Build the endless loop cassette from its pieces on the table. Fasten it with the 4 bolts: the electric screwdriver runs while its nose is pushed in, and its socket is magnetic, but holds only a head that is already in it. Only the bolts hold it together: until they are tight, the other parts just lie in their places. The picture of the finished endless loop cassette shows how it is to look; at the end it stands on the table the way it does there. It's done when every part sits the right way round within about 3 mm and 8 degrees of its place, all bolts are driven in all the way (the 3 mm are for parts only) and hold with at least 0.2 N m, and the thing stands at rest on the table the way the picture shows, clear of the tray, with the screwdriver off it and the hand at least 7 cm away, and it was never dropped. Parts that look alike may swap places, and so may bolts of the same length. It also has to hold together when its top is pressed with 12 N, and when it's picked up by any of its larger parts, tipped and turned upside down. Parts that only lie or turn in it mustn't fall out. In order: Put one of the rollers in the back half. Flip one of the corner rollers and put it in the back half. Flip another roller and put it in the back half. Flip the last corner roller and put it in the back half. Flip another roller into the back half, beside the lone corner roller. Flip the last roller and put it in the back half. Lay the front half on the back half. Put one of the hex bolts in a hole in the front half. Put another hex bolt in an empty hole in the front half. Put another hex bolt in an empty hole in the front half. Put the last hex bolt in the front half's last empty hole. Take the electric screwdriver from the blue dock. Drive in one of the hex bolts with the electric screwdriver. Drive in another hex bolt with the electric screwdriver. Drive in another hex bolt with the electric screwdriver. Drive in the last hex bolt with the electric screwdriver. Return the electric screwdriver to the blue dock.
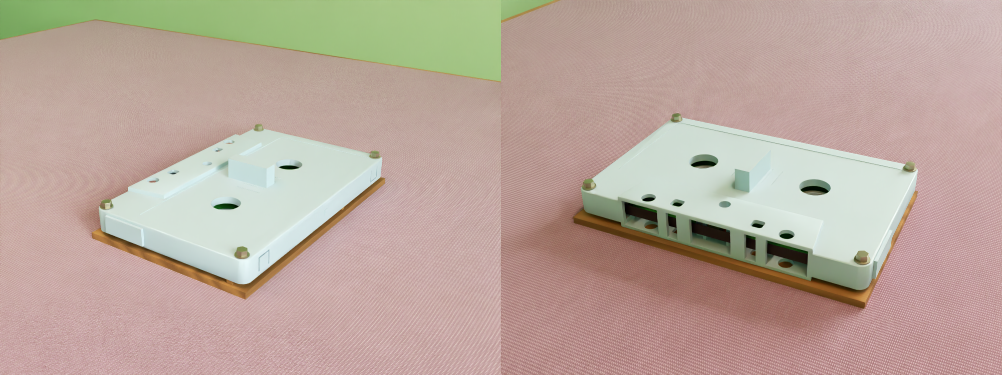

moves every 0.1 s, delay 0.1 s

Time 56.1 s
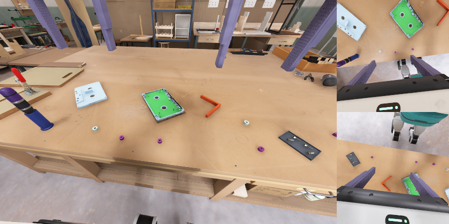C544 R549525309500600500401500512128e600492265 L450521329499600501599501489128e409488276

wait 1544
R500498500 L500498500
R500493500e500493500 L500493500e500493500
R500485500e501485500 L500485500e499485500
R500479500e501478500 L500479500e499478500
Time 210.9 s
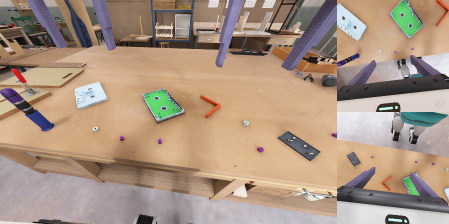C544 R549524309500600500401500512128e600492265 L450521329499600501599501489128e410488276

R500475500e501474500 L500475500e499473500
R500471500e501470500 L500471500e499470500
R500470500e501469501 L500470500e498469501
R499473500e503470502 L500472500e497470502
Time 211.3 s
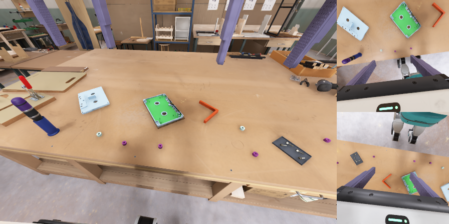C544 R549523309500600500401500512128e599492265 L450519329499600501599501489128e410488276

R499478500e504474503 L500477500e495473502
R500483500e505480504 L500484500e494479503
R500491500e505488503 L500492501e494487503
L500498501
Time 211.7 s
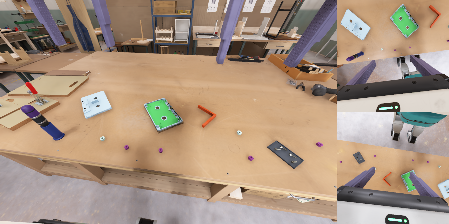C544 R549523309500600500401500512128e599492265 L450520329499600501599501489128e410488276

hold
hold
hold
hold
hold
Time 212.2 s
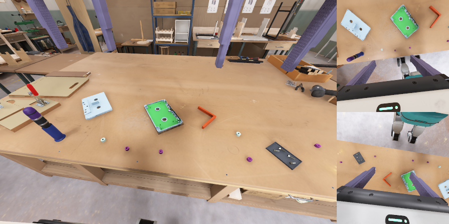C544 R549525309500600500401500512128e600492265 L450521329499600501599501489128e409488276

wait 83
R501500500500500500497
R503504500500502500500e504499496 L499505499500499500500
R506510500500505500488e508497492 L498513498500496500500e493499494
R510520498500509501500e514497486 L496526497500493500500
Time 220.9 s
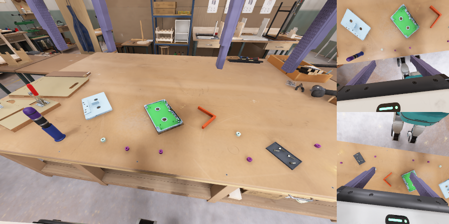C544 R551527309500600500401500515118e601491264 L450524329499600501600501491128e408488275

R515529497499513502488e520502484 L496536496500490500500
R519534497499516502500 L495544496500489500500e479513495
R520536498499517501490 L495546495500488499500
R521537497499517501500 L495546494500487499500
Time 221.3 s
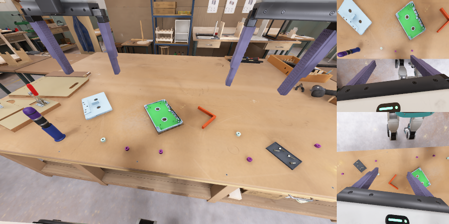C544 R558541308498600499407499537096e611495258 L448542327499600501600501508128e399493273

R521538497499518501490 L494546494500487500500
R522539498499518501500 L494546495500488500500e485514497
R522540499499517501490 L494547496500488500500
R521539498500517501500e518516487 L493547495500488500500
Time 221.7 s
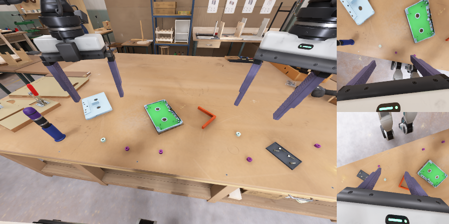C544 R568559307496600499421498561076e621503254 L445563324499600501596501527128e392500272

R521540497500517500489 L493548493500488500500e485525501
R522540497500517500500 L493547493500488499500
R523541498500517500490 L494546494500488499500e487526502
R523543498500517499500 L494543494500489500500
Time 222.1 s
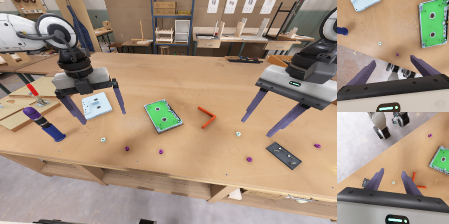C544 R577577306496600500439498579055e628511248 L442584321499600501590501544128e386511272

R522545498499517499490 L494539494500490500500
R522545498499517499500 L495529496500492500500
R523545498500517498490 L497518498500495500500e496512500
R523545498501516498500 L499508499
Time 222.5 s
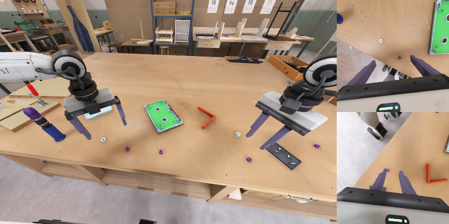C544 R586594305497600499459500591036e632517246 L440596319499600500584501554128e384516272

R521545497500515498495e505514495
R518543498500514498500
R514540499500512498500e503519501
R508530500500507499500
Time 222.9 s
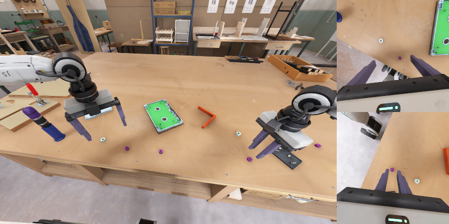C544 R594613304500600499480501598030e634523244 L440597319499600500584501555128e383518272

R503519500501504500500
R501509501
hold
R500500500
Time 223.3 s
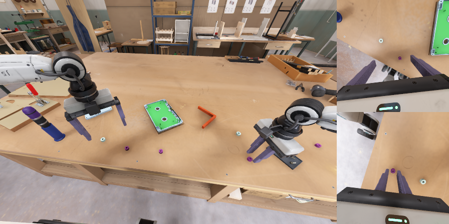C544 R596620304500600500486500599030e635528245 L440596319499600500584501555128e383518272

hold
hold
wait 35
R500502500
R501508501
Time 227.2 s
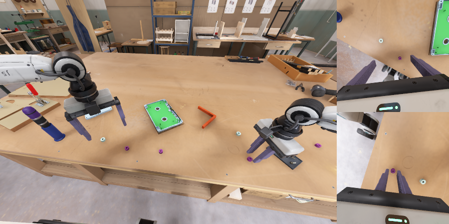C544 R596620304500600500486500599030e635528245 L440596319499600500584501555128e383518272

R502513501
R502514500
R500512500
R500507500
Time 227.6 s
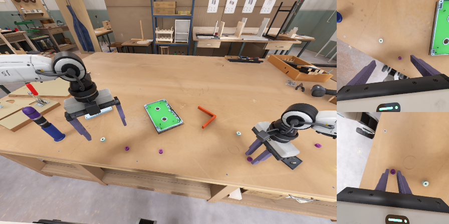C544 R596625305500600500486500599030e635530246 L440596319499600500584501555128e383518272

hold
hold
R500499500500500500483
hold
hold
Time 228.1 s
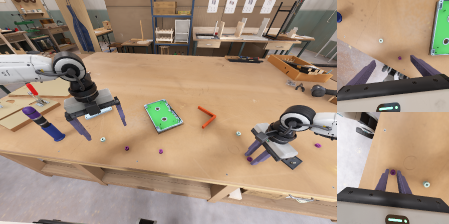C544 R596626305500600500486500599030e634530246 L440596319499600500584501555128e383518272

hold
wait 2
R500499500
R500492501
R500484501
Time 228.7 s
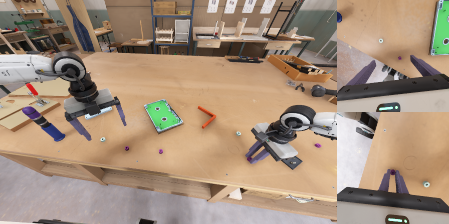C544 R596626305500600500486500599018e635530246 L440596319499600500584501555128e383518272

R500474500
R500469499
R500475499
R500485500
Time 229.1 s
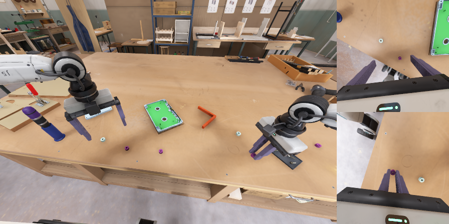C544 R596616305500600500486500599018e635528243 L440596319499600500584501555128e383518272

hold
R500498500
hold
hold
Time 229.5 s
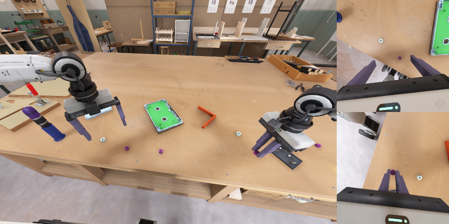C544 R596612305500600500486500599018e635527243 L440596319499600500584501555128e383518272

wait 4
B505500500
B518500500
B532500500
B538500500
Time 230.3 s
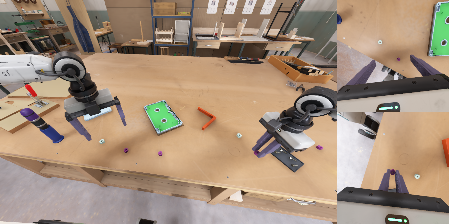C544 R596612305500600500486500599018e635527242 L440596320499600501584500555128e383518271

B532500500
B517500500
R499499499 L499499498 B503500505
R496499503501498500500 L495499495501499500500 B497500515
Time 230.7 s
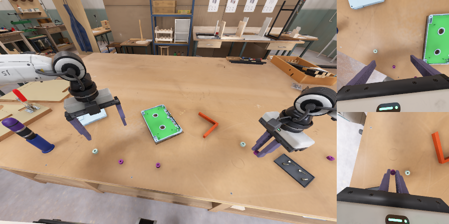C544 R596612304500600499486501599018e635526242 L440597319499600500584501555128e383518272

R490499509500497499500e493493514 L488500493500497500500 B498500527
R484500514500496499500 L483501491500495500500 B500500539
R482500517500495500500 L481501490500495500500 B500500550
R483500515500495500500 L482500488500495500500 B500500559
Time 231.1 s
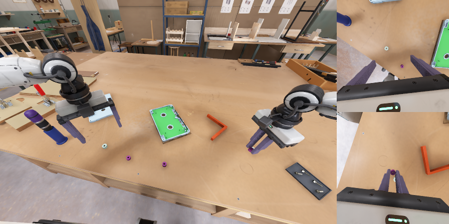C544 R590612310500600499480501598018e631524250 L434597315499600500580501560128e378521266

R484499513500495500500 L484499488500495500500 B500500566
R487500511501496500500 L486500491500496500500 B501500571
R490500509501497500500 L489500493500497500500 B501500574
R493500506 L493500494 B500500575
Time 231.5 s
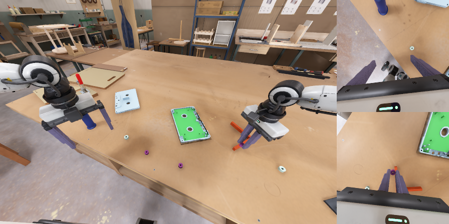C544 R585612315501600500474501597018e629524252 L428596312499600501577500564128e376525264

R495500503500499500500 L496500497 B500500574
B500500571
R502500499 L502500502 B500500566
R507500495500502500500 L506500504499501501500 B500500559
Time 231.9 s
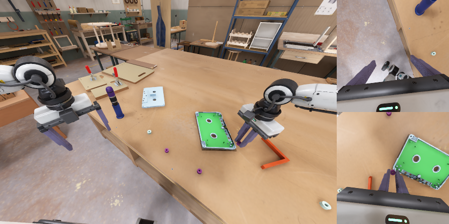C544 R584612316501600499473501596018e627524258 L427597311499600501576500565128e374526258

R510500492501503500500 L509500506500502501500 B500500550
R513500490501503501500 L513500508500503500500 B500500540
R515500488500504501500 L515500510500504500500 B500500529
R516500486499505500500 L518500511500505500500e513486519 B500500517
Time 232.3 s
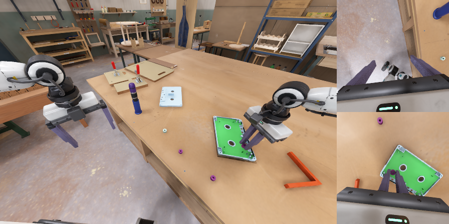C544 R589612312500600500478500598018e631525252 L432597314499600500579500561128e377523264

R518500484499505500500 L519499512500505500500
R517500484500505500500 L518500511500505500500
R513501488500504500500 L514500508500504500500
R506500494 L508499505
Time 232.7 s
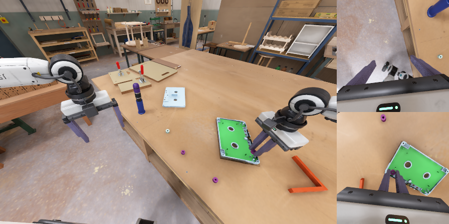C544 R595613306500600500485500599018e634526245 L439598319499600500583501556128e381519270

R502500498 L503500502
hold
hold
hold
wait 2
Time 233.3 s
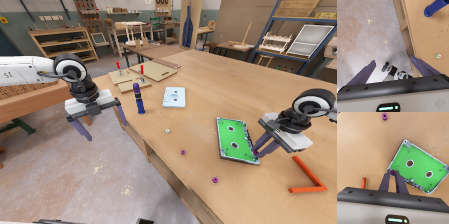C544 R596613305500600500485501599018e635527243 L440597319499600500583501555128e383519272

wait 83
L501500500500500500494
R501499507501501499500 L506501502501499501500
R503498517501503498500 L514502506502497503478
R505497531502506498500 L526504512503494506500
R507496543503508497500 L536505516505492508484
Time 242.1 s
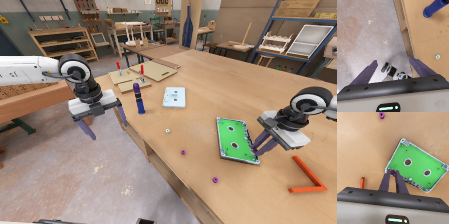C544 R597612310502600500489500599018e633526249 L445598321495600502581502558106e390516279

R507497549503509497500 L543507517506491509500
R507499552503510498500e477497535 L546509518507491509484e559487536
R507503553502511499500 L547510518506491507500
R507505553501511501500 L547510517506491506485
